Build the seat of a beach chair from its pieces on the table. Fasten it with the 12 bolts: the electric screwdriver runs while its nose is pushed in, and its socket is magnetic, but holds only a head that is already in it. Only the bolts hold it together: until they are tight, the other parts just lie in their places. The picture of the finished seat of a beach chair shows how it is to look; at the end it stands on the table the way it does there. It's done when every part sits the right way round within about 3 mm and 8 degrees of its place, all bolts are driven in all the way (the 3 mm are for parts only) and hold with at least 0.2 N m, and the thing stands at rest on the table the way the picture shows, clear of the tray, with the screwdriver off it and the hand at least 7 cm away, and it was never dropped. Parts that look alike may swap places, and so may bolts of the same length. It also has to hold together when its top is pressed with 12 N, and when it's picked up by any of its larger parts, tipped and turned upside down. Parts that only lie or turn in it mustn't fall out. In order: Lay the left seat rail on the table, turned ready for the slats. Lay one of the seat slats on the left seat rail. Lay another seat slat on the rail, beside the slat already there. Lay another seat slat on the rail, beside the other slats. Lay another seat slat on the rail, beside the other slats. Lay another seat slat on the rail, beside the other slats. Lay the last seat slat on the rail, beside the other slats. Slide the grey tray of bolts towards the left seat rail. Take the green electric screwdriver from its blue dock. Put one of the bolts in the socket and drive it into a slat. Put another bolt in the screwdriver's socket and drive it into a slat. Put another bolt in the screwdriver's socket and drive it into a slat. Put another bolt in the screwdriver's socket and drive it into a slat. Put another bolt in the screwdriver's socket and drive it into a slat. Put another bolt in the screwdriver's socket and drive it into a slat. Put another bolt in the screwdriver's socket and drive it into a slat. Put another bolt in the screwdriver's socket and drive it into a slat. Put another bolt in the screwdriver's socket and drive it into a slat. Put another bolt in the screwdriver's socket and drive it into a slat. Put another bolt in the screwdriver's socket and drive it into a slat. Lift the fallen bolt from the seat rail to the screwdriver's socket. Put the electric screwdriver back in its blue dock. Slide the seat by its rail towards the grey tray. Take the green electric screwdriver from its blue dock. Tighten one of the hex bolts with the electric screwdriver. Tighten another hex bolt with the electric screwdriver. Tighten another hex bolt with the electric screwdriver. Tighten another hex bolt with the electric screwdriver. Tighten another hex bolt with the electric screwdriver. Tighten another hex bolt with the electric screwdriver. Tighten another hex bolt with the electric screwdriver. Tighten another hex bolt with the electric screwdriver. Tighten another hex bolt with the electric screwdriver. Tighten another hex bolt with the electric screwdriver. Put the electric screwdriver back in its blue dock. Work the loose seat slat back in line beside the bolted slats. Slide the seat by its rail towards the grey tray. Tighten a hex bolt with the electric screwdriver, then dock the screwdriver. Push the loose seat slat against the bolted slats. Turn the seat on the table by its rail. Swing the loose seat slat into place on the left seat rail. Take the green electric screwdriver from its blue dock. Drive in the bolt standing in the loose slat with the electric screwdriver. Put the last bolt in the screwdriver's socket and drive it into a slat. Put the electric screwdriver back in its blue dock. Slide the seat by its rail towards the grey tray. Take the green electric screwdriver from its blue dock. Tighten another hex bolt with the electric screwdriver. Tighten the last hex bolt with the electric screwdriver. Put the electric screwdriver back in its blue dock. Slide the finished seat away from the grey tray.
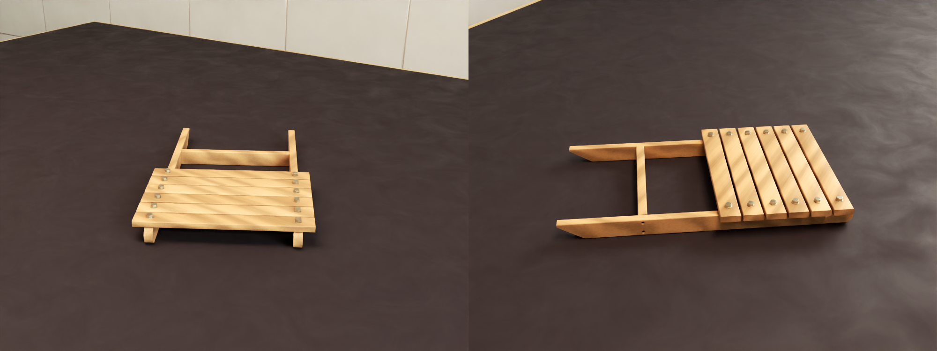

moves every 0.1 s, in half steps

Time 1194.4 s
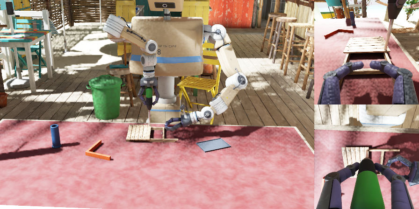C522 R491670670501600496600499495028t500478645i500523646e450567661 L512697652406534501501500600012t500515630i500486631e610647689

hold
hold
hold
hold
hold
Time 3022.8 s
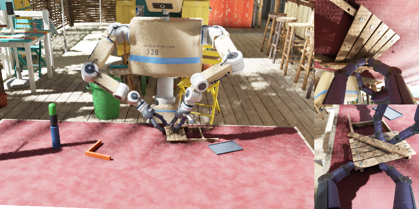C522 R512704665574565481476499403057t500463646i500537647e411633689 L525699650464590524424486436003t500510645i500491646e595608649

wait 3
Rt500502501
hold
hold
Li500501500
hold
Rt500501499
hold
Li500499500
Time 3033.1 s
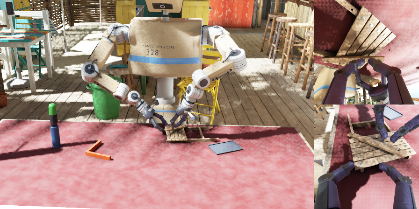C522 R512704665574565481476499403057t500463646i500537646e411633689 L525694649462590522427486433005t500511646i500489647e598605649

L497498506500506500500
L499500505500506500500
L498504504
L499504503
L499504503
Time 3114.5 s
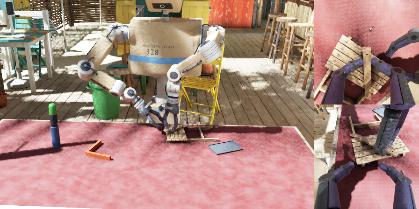C522 R507699666574565481476499403058t500463646i500537647e406630690 L519699649491599492434500575015t500517646i500486646e565593648

L505498497500492500500
L509498495500490500500
L510498494500490500500
L509498495500490500500
L509498495498490501500
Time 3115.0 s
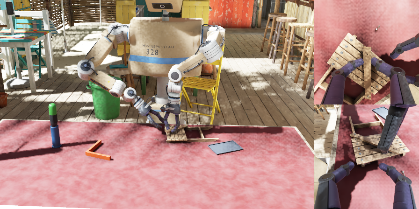C522 R507699666574565481476499403058t500463646i500537647e406630690 L521699648492599492428500569015t500518646i500486646e567594647

L509498495498490501500
L509498495500490500500
L509498495500490500500
L510496494500490500500
L511496496500490500500
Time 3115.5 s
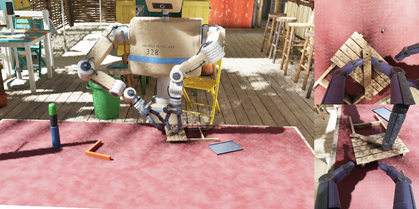C522 R507699666574565481476499403058t500463646i500537647e406630690 L523699646493599491422500562015t500518646i500486646e569594647

L511496496500490500500t500496498
L510498497500490500500
L510498497500490500500
L510498497500490500500t500497499
L511498496500490500500
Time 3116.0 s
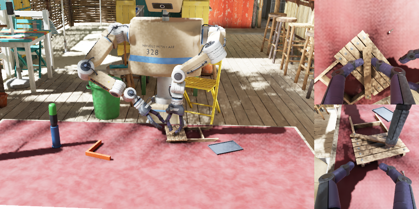C522 R507699666574565481476499403058t500463646i500537647e406630690 L525699644493599490416500555015t500517646i500486646e571594647

L511498496500490500500
L511498496500490500500
L511498498500490500500
L511496498500490500500
L511496498500490500500
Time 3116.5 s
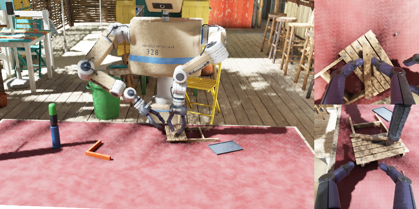C522 R507699666574565481476499403058t500463646i500537647e406630690 L528699643494599490412500547015t500517646i500486646e573594646

L508498498498490501500
L506498499498492501500
hold
hold
hold
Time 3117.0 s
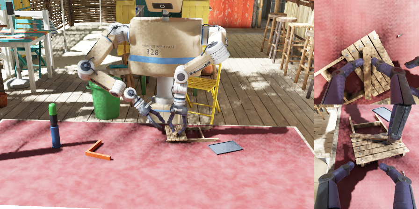C522 R507699666574565481476499403058t500463646i500537647e406630690 L528699643494599489410500543015t500517646i500486646e574595646

hold
hold
hold
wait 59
L503498501500498500500
L506498499500494500500
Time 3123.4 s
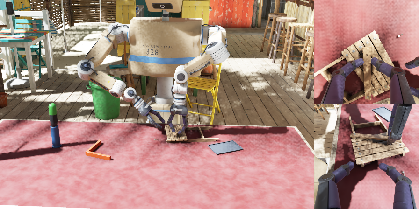C522 R507699666574565481476499403058t500463646i500537647e406630690 L529699642495599489409500542015t500517646i500486646e574595646

L511498498500492500500
L511498498500490500500
L511498498500490500500
L511500498499490498500
L511500498500490500500
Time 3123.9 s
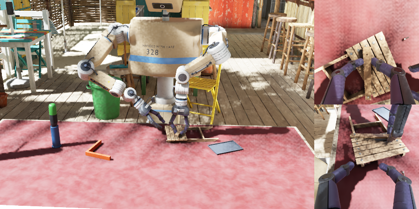C522 R508699666574565481476499403058t500463646i500537647e406630690 L531699641496599489406500534015t500517646i500486646e575595646

L510498497500490500500
L510498497500490500500
L512498497500492500500
L512498497500490500500
L511498498500490500500
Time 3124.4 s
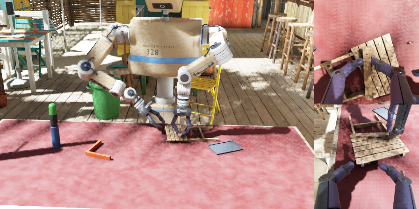C522 R508699666574565481476499403058t500463646i500537647e406630690 L534700640497599489403500525015t500517646i500486646e578595646

L509498499500490500500
L511498498500490500500
L512498500500490500500
L512498500500490500500
L512496500500492500500
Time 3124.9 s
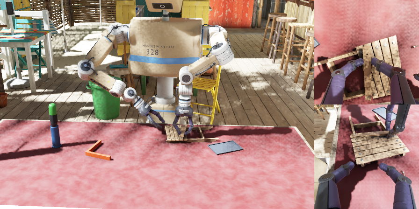C522 R508699666574565481476499403058t500463646i500537647e406630690 L536700640498599489401500517015t500517646i500486646e580596646

L512496500499492498500
L509498499499492498500
hold
L501498502
hold
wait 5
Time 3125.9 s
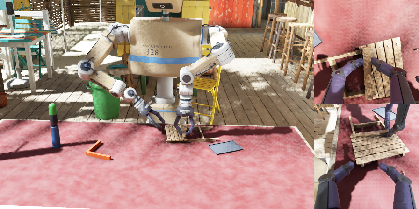C522 R508699666574565481476499403058t500463646i500537647e406630690 L538700640499599489401501513015t500517646i500486646e580596646

L505496501498496501500
L510498501498492501500
L512498500500490500500
L512500500500490500500e504496500
L510500501500490500500
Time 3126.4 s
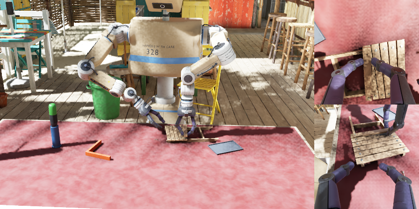C522 R508699666574565481476499403058t500463646i500537647e406630690 L540700639500599488400500505015t500517646i500486646e582596646

L510498501500490500500
L511498503500490500500
L511498503500490500500
L511500503500490500500
L511498503500490500500
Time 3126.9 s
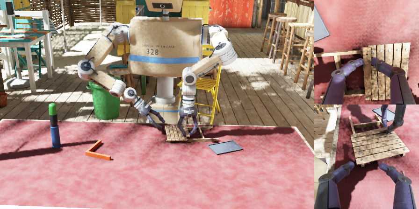C522 R508699666574565482476499403058t500463646i500537647e406630690 L542700640501599488400500496015t500517646i500486646e583596646

L511498503500490500500
L511498503500492500500
hold
L504498502500498500500
hold
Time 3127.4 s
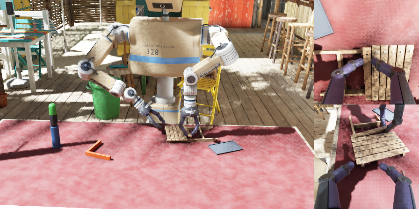C522 R508699666574565481476499403058t500463646i500537647e406630690 L544700640501599488400500491015t500517646i500486646e585596646

hold
hold
hold
hold
hold
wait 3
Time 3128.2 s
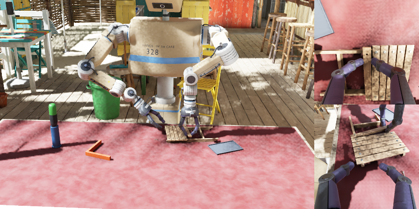C522 R508699666574565481476499403058t500463646i500537647e406630690 L544700640501599488400500491015t500517646i500486646e585596646

hold
hold
hold
hold
hold
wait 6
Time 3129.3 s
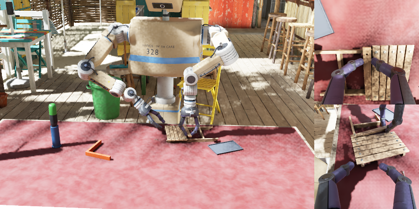C522 R508699666574565481476499403058t500463646i500537647e406630690 L544700640501599488400500491015t500517646i500486646e585596646

hold
hold
hold
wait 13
Lt500496499
hold
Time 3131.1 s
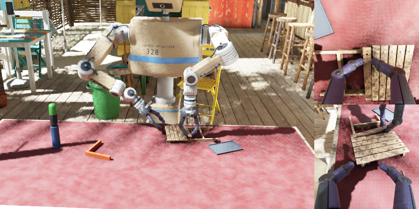C522 R508699666574565481476499403058t500463646i500537647e406630690 L544700640501599488400500491015t500517646i500486646e585596646

hold
hold
hold
hold
hold
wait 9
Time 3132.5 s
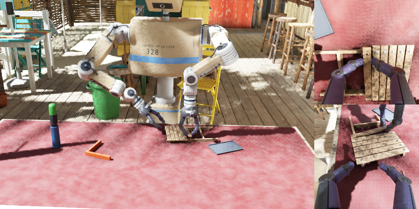C522 R508699666574565481476499403058t500463646i500537647e406630690 L544700640501599488400500491015t500517646i500486646e585596646

hold
hold
hold
hold
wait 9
L501498502
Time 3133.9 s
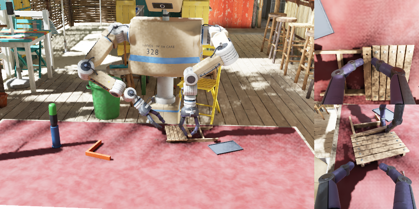C522 R508699666574565481476499403058t500463646i500537647e406630690 L544700640501599488400500491015t500517646i500486646e585596646

hold
L501500502
L501502502
hold
L499500503
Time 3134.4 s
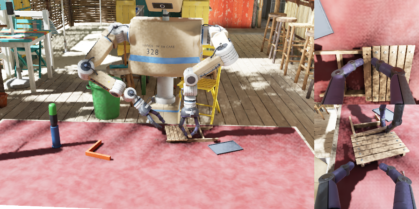C522 R508699666574565481476499403058t500463646i500537647e406630690 L544701640501599488400500491015t500517646i500486646e585597646

L499502503
hold
L499502503500502500500
hold
Lt500498499
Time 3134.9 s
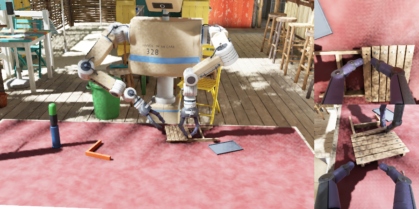C522 R508699666574565481476499403058t500463646i500537647e406630690 L544701640501599488400500492014t500516645i500485646e585597646

hold
hold
Lt500498500
hold
hold
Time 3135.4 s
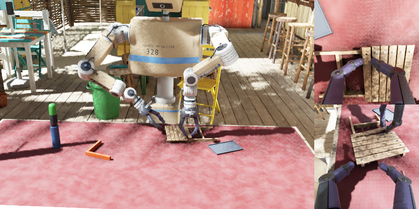C522 R508699666574565481476499403058t500463646i500537647e406630690 L544701640501599488400500492014t500516645i500485646e585597646

hold
Li500505499
Lt500499500i500502500
Lt500501500i500499500
Lt500502500i500499500
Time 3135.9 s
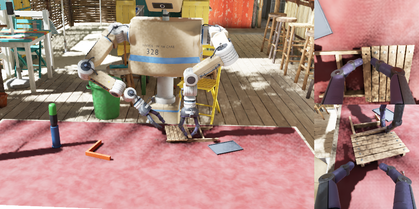C522 R508699666574565481476499403058t500463646i500537647e406630690 L544701640501599488400500492016t500516645i500484646e585597646

L502500503
Li500500499
Lt500503500i500499499
hold
Lt500505501i500497500
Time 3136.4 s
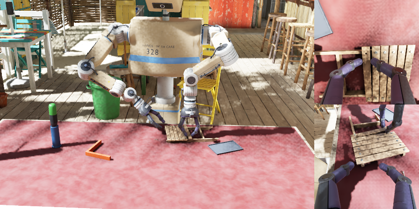C522 R508699666574565481476499403058t500463646i500537647e406630690 L544701640501599488400500492019t500518644i500482646e585597646

Lt500505501i500498500
Lt500507501i500496500
Lt500508502i500496501
L499498503t500508502i500496501
L499496503t500508502
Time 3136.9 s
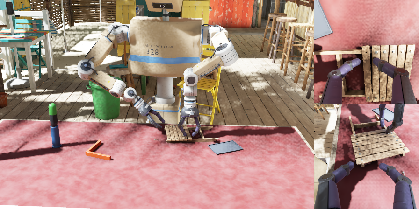C522 R508699666574565481476499403058t500463646i500537647e406630690 L544701640501599488400500492029t500523645i500478646e585597646

hold
L501498502t500505501
hold
Lt500502501
Lt500501501
Lt500500501
Lt500499500
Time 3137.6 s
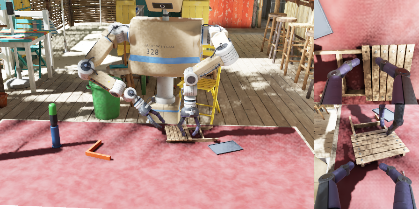C522 R508699666574565481476499403058t500463646i500537647e406630690 L544701640501599488400500492034t500528647i500477647e585597646

Lt500499500
Lt500498500
hold
Lt500498499
Lt500498499
Lt500497499
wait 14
Lt500500501
hold
hold
Lt500501500
hold
hold
hold
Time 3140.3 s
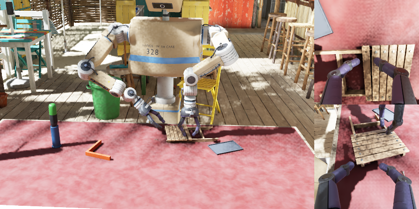C522 R508699666574565481476499403058t500463646i500537647e406630690 L544701640501599488400500492032t500525646i500477647e585597646

Lt500501500
hold
hold
Lt500501500
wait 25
Lt500501501
L501496502
L501494502
L501490502
L501486502t500499499
L503480501
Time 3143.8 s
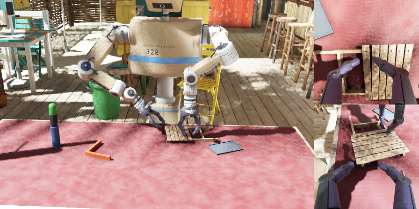C522 R508699666574565481476499403058t500463646i500537647e406630690 L544700640501599488400500492032t500526647i500477647e585596646

L502476499
L501478502
L499482503
L501486502
hold
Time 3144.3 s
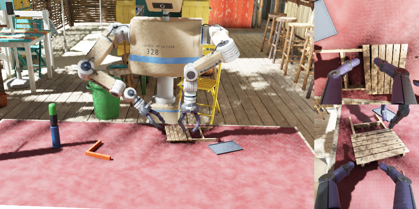C522 R508699666574565481476499403058t500463646i500537647e406630690 L544695640501599488400500492032t500525646i500477647e586593645

hold
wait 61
Lt500498500i500502500
L503498505501490502500t500497500i500505499
L507498508502476503500t500490497i500515495
L509500508502456503500t500485495i500523491
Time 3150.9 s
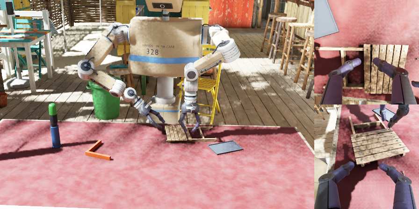C522 R508699666574565481476499403058t500463646i500537647e406630690 L545695640501599489401499484023t500521645i500482645e587593646

L509500508503440505500t500481492i500527488
L509500508504430507500t500487495i500517493
L512502509504426507500t500489496i500513495
L511502507506424506500t500491498i500509497
L509502508506424506500t500488495i500515493
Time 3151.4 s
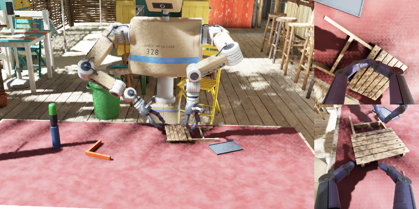C522 R508699666574565481476499403058t500463646i500537647e406630690 L547696642501600493424496435000t500509642i500498640e592597646

L509504508505424504500t500487494i500517491e511512503
L511506507504424502500t500486494
L510508506505426501500i500517491
L507510505505428501500i500518490
L505512504504444502500t500485493
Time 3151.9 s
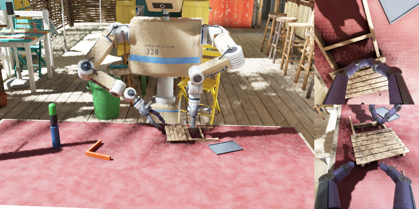C522 R508699666574565481476499403058t500463646i500537647e406630690 L549698644501600499488499401000t500508643i500498641e595602647

L502512503503462501500t500486493i500518491
L499516503500478500500i500517491
L499522503t500487494i500516492
L502520503t500488495i500515493
Lt500489495i500514494
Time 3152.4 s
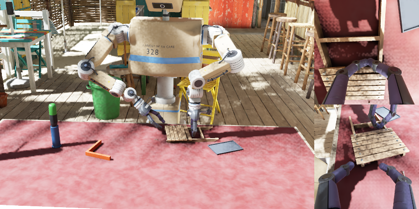C522 R508699666574565481476499403058t500463646i500537647e406630690 L549704644500600500507500400000t500508644i500497642e595606648

Lt500490495i500513494
Lt500502502i500493504
hold
Li500493503
hold
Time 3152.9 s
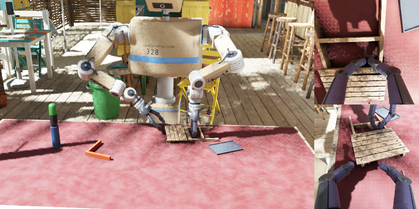C522 R508699666574565481476499403058t500463646i500537647e406630690 L549704644500600500507500400003t500510646i500491646e595606648

hold
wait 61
L498498501
hold
L497498502
L497498502
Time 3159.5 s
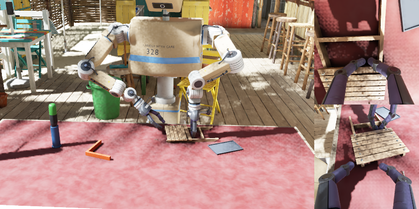C522 R508699666574565481476499403058t500463646i500537647e406630690 L549704644500600500507500400004t500510646i500490646e594606648

L497498502
hold
L497498502
hold
L497498502
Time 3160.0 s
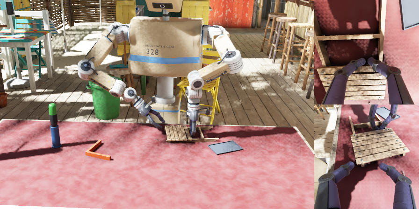C522 R508699666574565481476499403058t500463646i500537647e406630690 L548704644500600500507500400004t500510646i500490646e593606648

L497496502
hold
hold
hold
hold
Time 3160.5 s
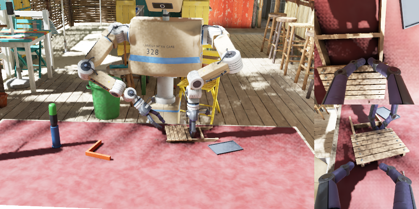C522 R508699666574565481476499403058t500463646i500537647e406630690 L547704644500600500507500400004t500510646i500490646e593606648

hold
hold
hold
hold
hold
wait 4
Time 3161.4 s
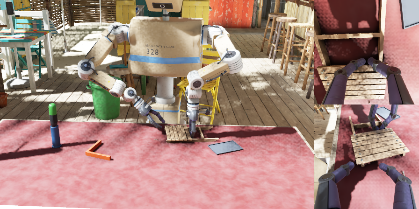C522 R508699666574565481476499403058t500463646i500537647e406630690 L547704644500600500507500400004t500510646i500490646e593606648

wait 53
L499498503
hold
L497498502
hold
hold
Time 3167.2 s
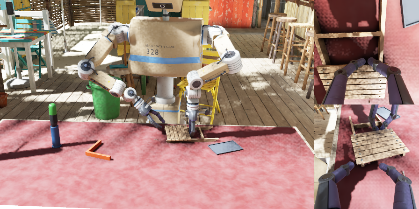C522 R508699666574565481476499403058t500463646i500537647e406630690 L547704644500600500507500400004t500510646i500490646e592606648

hold
hold
hold
L501496502
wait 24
L501496502
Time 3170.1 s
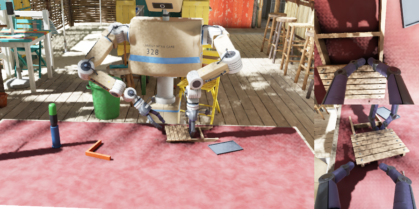C522 R508699666574565481476499403058t500463646i500537647e406630690 L547704644500600500507500400004t500510646i500490646e593606648

L504484500
L506468499t500506500i500494500
L501458497t500509500i500491500
L494456494t500505500i500495500
L492462493t500513500i500486500
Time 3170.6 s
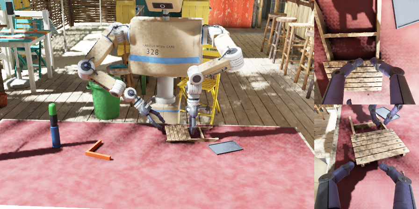C522 R508699666574565481476499403058t500463646i500537647e406630690 L547697643500600500507500400017t500518646i500484646e594602647

L491470496t500521500i500478500
L496482500i500480500
hold
hold
L501498502
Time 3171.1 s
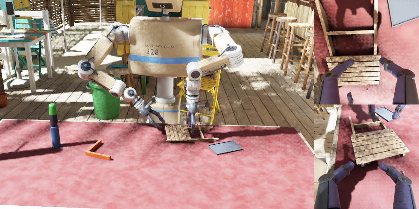C522 R508699666574565481476499403058t500463646i500537647e406630690 L546693642500600500507500400059t500538646i500463647e593600647

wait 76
R499496503t500499500 L501496502
R484484505 L503476501e500472496
R462472506t500498500i500502500 L509450499e506446494
R437460502 L527432498
R420456498498498501500t500498500 L547430498e543432507
